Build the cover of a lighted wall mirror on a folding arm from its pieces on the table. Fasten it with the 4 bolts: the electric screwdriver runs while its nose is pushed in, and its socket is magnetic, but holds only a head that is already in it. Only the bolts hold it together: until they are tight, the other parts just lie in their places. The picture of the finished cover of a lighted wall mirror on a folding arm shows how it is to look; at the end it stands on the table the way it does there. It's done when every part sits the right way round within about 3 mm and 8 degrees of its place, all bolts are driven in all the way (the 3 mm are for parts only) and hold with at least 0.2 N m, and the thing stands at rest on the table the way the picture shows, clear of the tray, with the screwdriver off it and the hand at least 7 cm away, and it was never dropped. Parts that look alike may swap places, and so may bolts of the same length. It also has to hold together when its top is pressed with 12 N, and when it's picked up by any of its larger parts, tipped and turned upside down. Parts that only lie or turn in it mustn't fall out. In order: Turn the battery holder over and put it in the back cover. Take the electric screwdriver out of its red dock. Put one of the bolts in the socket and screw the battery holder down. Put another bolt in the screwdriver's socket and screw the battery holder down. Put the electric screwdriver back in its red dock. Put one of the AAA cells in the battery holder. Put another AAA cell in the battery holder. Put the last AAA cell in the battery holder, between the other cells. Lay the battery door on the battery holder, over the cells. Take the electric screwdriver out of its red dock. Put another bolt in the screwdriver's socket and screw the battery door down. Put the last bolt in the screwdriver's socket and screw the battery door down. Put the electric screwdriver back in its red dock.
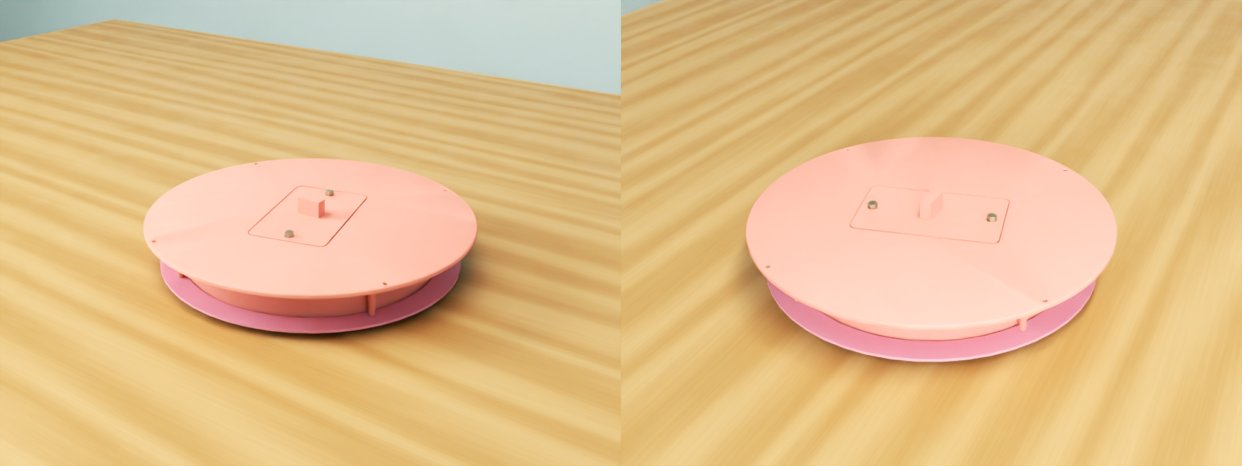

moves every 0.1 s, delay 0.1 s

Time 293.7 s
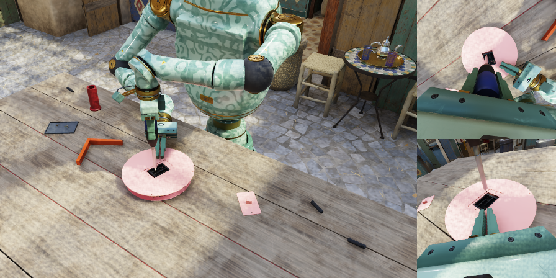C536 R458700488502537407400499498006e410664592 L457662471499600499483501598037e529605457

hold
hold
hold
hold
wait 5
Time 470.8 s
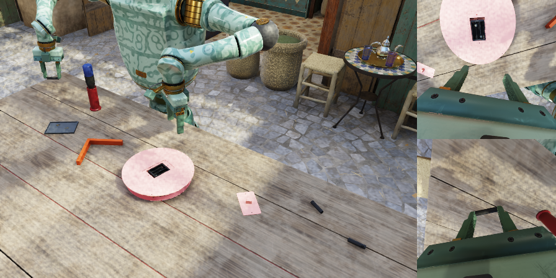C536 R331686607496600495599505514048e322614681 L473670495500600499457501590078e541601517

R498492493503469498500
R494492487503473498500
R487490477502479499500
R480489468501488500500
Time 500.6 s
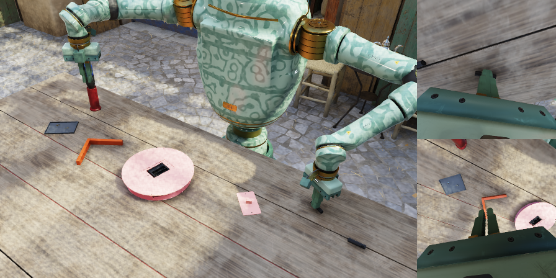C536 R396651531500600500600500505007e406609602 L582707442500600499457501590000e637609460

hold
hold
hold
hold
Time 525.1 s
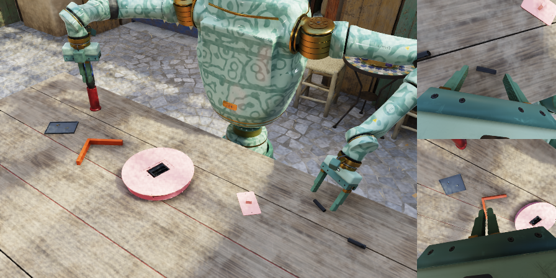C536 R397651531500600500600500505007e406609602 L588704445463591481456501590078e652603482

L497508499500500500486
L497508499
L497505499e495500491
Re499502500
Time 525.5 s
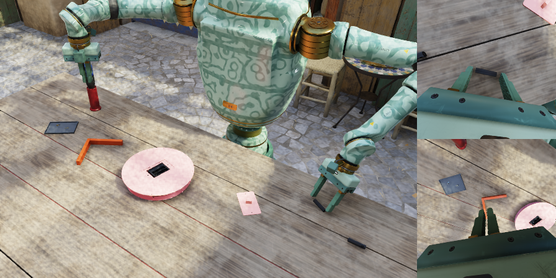C536 R397651531500600500600500505007e406609602 L587707444463591481456500590060e651605479

Le499499499
hold
hold
hold
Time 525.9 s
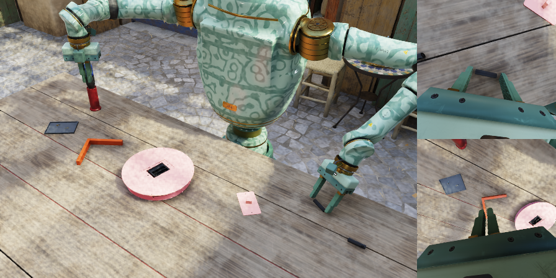C536 R396651531500600500600500505007e406608603 L587707444463591481456500590060e650605477

hold
hold
hold
hold
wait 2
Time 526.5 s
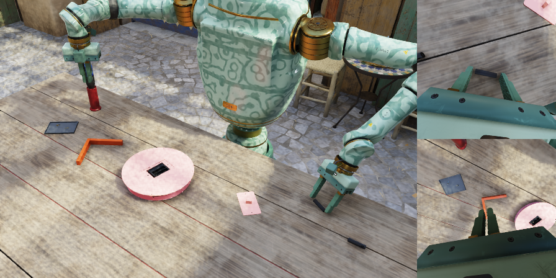C536 R397651531500600500600500505007e406608603 L587708444463591481456500590060e650605477

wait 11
L500501500500499500460
L500501500500499500460
L500500500500500500460
L500500500500500500490
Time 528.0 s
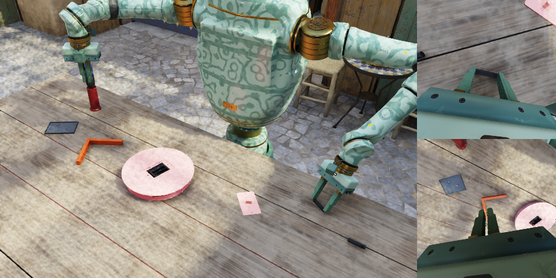C536 R397651531500600500600500505007e406608603 L587708444464591481455500589048e650605477

L500500500500500500490
L500500500500500500490
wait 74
L501498500
L500492500
L498484501501498500500
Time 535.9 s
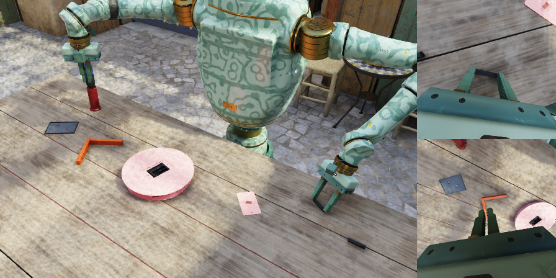C536 R396651531500600500600500505007e406608603 L587708444464591481455500589048e650605477

L494472502503493500500
L487465502506488500500
L475469502508484500500
L463479502508482499500
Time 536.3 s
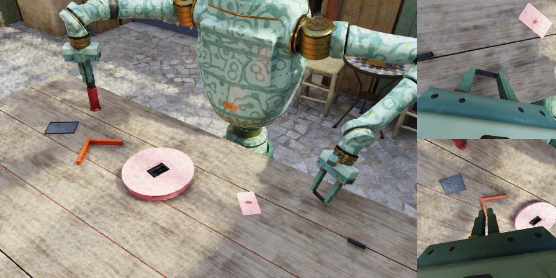C536 R397651531500600500600500505007e406608603 L584697445466592482446497584048e652602482

L454491502507482499500
L451498502507484499500
L451499503507484499500
L451499505507483499500
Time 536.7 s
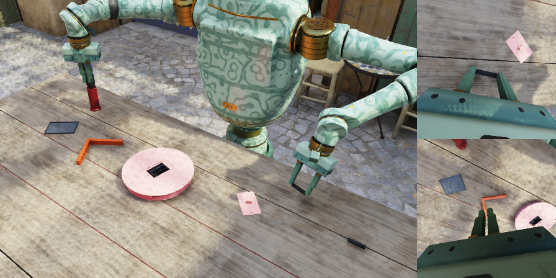C536 R397651531500600500600500505007e406608603 L566692445471594484426489567048e644606468

L450499508506483500500
L451499510506482499500
L452499514506481499500e444510465
L452499517506481499500
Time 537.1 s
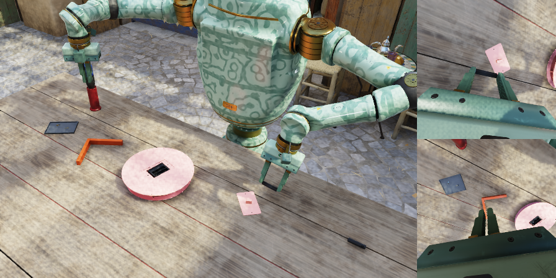C536 R397651531500600500600500505007e406609602 L542691449477596487410484541048e618613446

L453498518506481498500
L453498519506481498500
L454500520506480498500
L454501519505480498500
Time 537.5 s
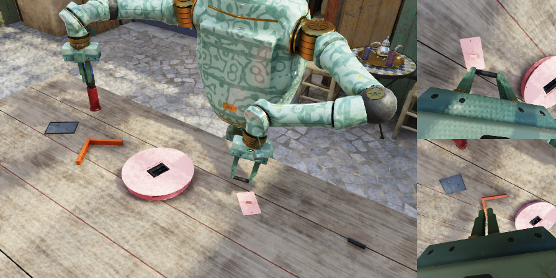C536 R396651531500600500600500505007e406609602 L523691456482598490403484516048e598616438

L453500518505481498500
L453500516504481499500
L453500514504481498500
L453500513504481498500
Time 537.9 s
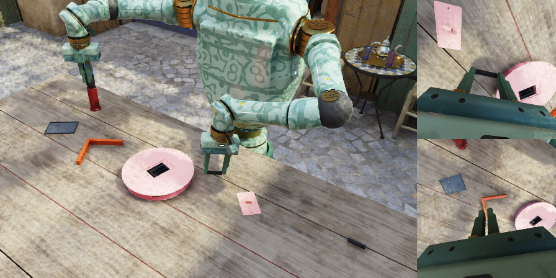C536 R396651531500600500600500505007e406609602 L500692464489599493402488482048e566617438

L453500512503481498500
L453500511503482498500
L452500512503482498500e448487524
L453501512503482498500e445474530
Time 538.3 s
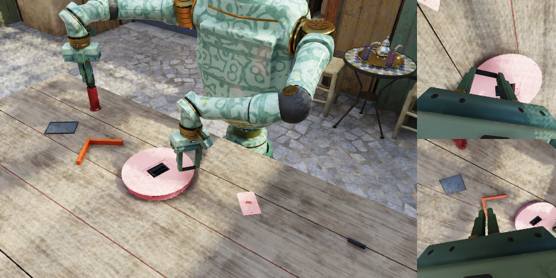C536 R396651531500600500600500505007e406609602 L482692468494600496410493458048e549618443

L457503510502483498500e450477532
L464506507502485499500e462492530
L480510503501491500500
L494510501500496500500
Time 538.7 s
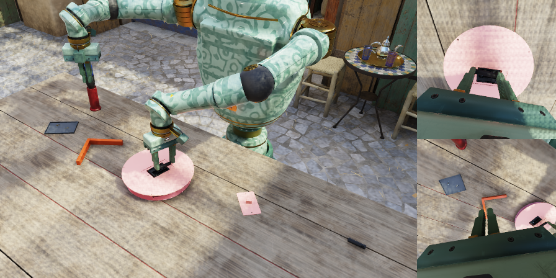C536 R396651531500600500600500505007e406609602 L464694473500600500423499436048e528610457

L501507500
hold
hold
hold
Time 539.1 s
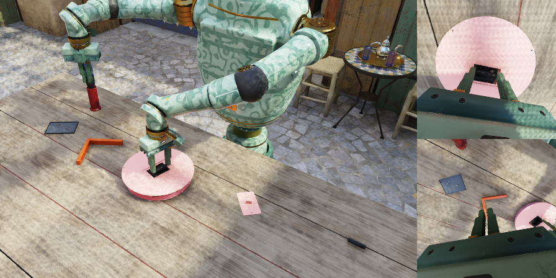C536 R396651531500600500600500505007e406608602 L462697473500600500425499434048e526612459

hold
hold
hold
hold
hold
hold
hold
hold
hold
hold
L500500500
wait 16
L500499501499499501500e498492500
L500499501498499503500e496484501
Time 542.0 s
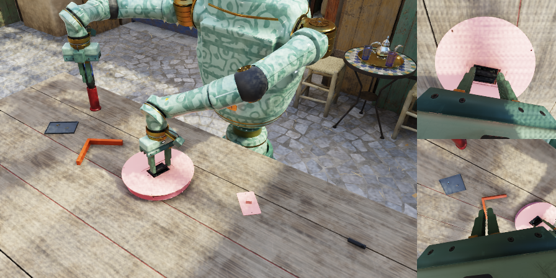C536 R396651531500600500600500505007e406608603 L462697473500600500425499434048e526612459

L500500501497500504500e495479503
L500500500497500504500e493478506
L501500500497500503500e493479508
L500499499497500503500e493481508
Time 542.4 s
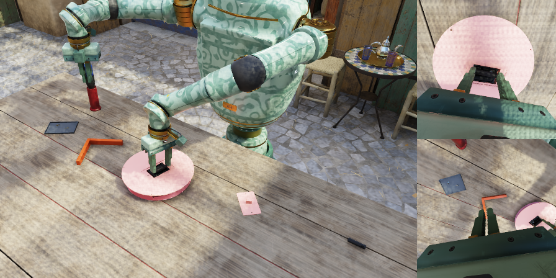C536 R396651531500600500600500505007e406609602 L462697474495600496426493433048e524604460

hold
hold
hold
hold
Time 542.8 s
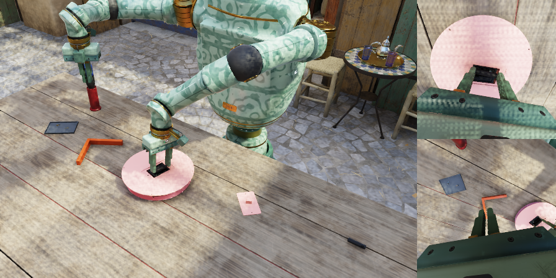C536 R396651531500600500600500505007e406609602 L462697473492599493426489434048e522600462

hold
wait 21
L501501500
L502502500e499497501
L502503500500500501500
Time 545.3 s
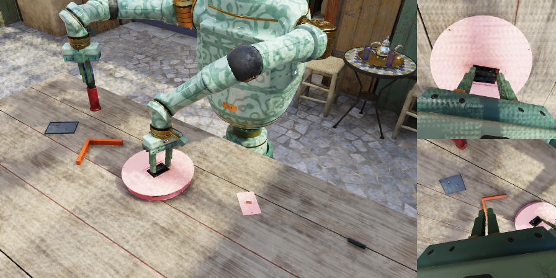C536 R396651531500600500600500505007e406609602 L462698473492599493426490434048e522600462

L501504500
L502504500
L503503501
L502501501501500499500e499499502
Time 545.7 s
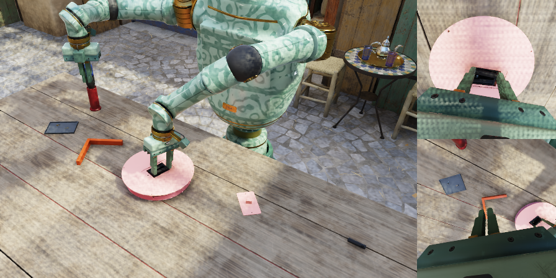C536 R396651531500600500600500505007e406609602 L463699473491599493426489434048e522600462

L502500501502500498500
L502501501502500497500
L501502501504500495500
L501502501504500495500
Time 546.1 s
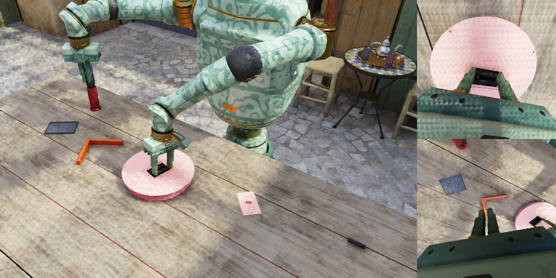C536 R396651531500600500600500505007e406609602 L463700474494600495426492433048e521600463

L501502500503500497500
L501502500
L501502499
L502502499500500499500
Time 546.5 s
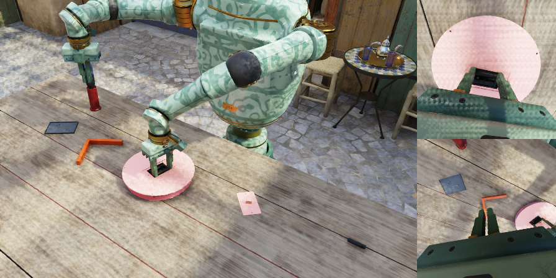C536 R396651531500600500600500505007e406609602 L463701474499600500426499433048e521604462

L502502498
L502502499
hold
L500500500500500500500
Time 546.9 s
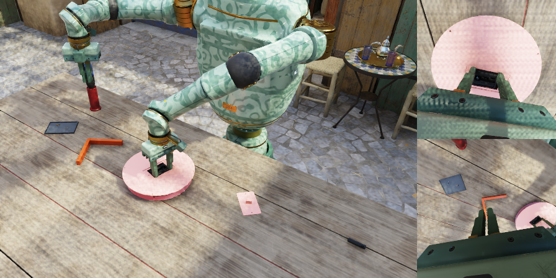C536 R396651531500600500600500505007e406609602 L463701473500600501426500433048e521605463

hold
hold
L501500500
hold
hold
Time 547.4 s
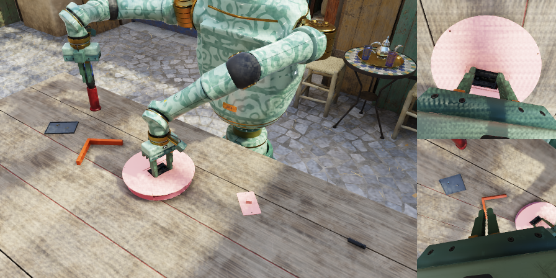C536 R396651531500600500600500505007e406609602 L463701473500600501426500433048e521605462

hold
hold
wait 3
L501500499499500500515
L501500499499501500510
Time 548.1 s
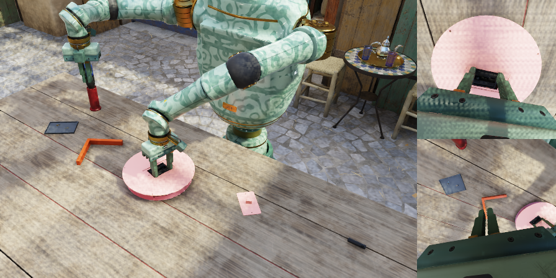C536 R396651531500600500600500505007e406609602 L463701473500600501426500433048e521605462

hold
hold
L500498501
L500492501
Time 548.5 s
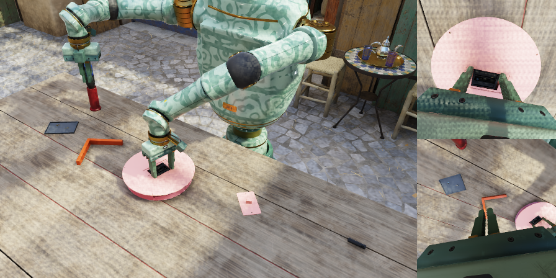C536 R396651531500600500600500505007e406609602 L463701473500600500425500433058e521605462

L500487500
L500485500
L500487501
hold
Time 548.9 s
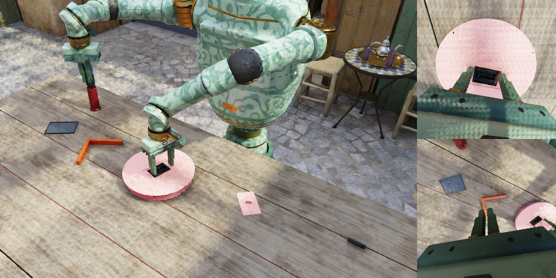C536 R396651531500600500600500505007e406609602 L463696473500600500426500433058e522600462

L500498500
hold
hold
hold
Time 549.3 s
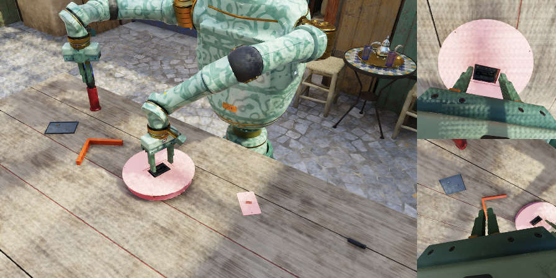C536 R396651531500600500600500505007e406609602 L463695473500600500425500433058e522600462

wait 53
L501496501
L501491501
L508488497500501500505
L520489490500505500500
L532493484500508500500
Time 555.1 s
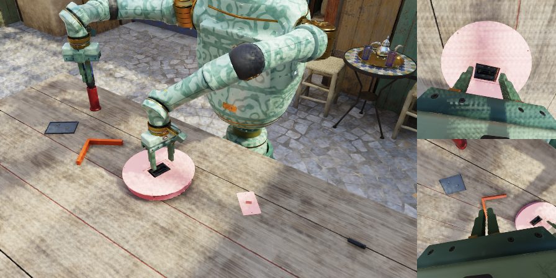C536 R396651531500600500600500505007e406609602 L466692472500600500424500435063e526596459

L540496481500511500500
L544499480501512500503
L546501479501512500500
L546502479500512499500
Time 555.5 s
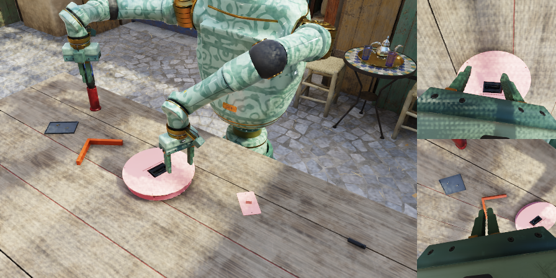C536 R396651531500600500600500505007e406609602 L483690464499600500415499448066e541591448

L546502479500512499500
L545502479500511499505
L545502479500511499500e551511480
L544502480500512499503e560523480
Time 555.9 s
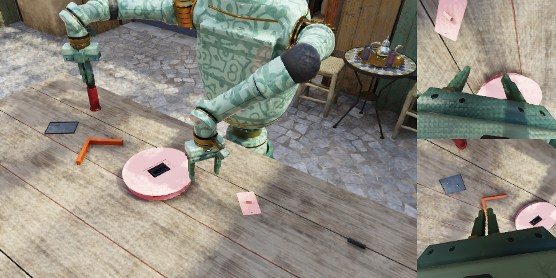C536 R396651531500600500600500505007e406609602 L502691455499600500407499464071e560592439

L545502479500512500500e560523486
L545502479500512500500e557517493
L544501480500512499500e556517498
L545502479500511499504
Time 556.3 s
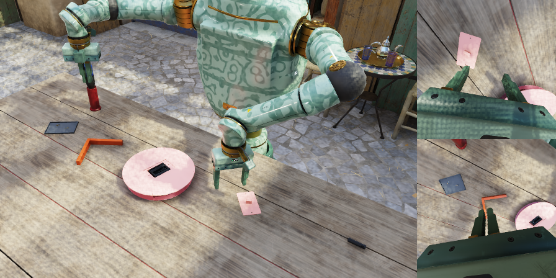C536 R396651531500600500600500505007e406609602 L519692447499600500402499479074e580598435

L546503478500511499500
L546502478500512500500e550508511
L546502479500512500500
L545502479499511500500
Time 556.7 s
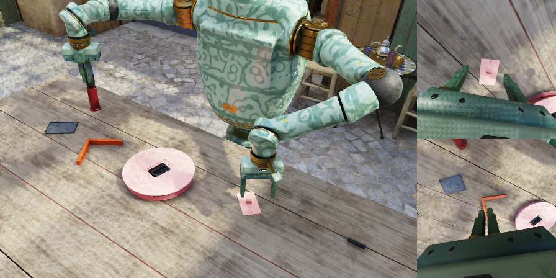C536 R396651531500600500600500505007e406609602 L539693438499600500400499497078e603603438

L544502478499511499500
L545501479500512499500
L546500479500512499500
L546500479500512500500
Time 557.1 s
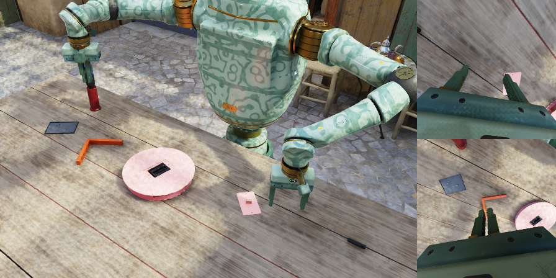C536 R396651531500600500600500505007e406609602 L559693428500600500401500514078e621605446

L546500478500512500500
L546501477500512499500
L545501479500512499500
L544501480499512500500
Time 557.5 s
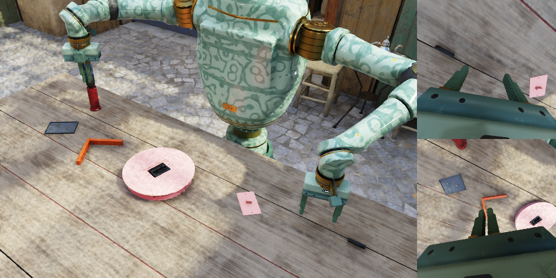C536 R397651531500600500600500505007e406609602 L581694418500600500406500534078e635607457

L545501480499512500500
L540508481499511499500
L530520485500509499500
L519525490500506500500
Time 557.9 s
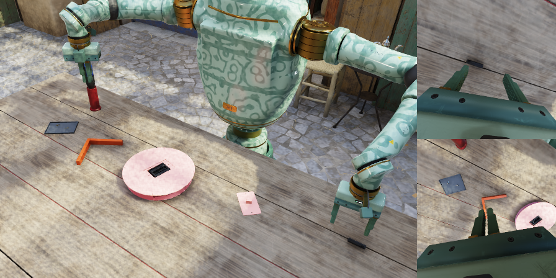C536 R397651531500600500600500505007e406609602 L598695411500600500412500548078e638608461

L508520496499503500500
L502512500
L499505501500501500500
hold
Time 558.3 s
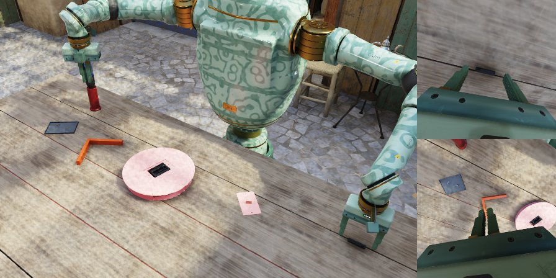C536 R397651531500600500600500505007e406609602 L603704408500600500415500553078e636609458

hold
L500499500
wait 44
L501500500500500500460
L502502498499501500460
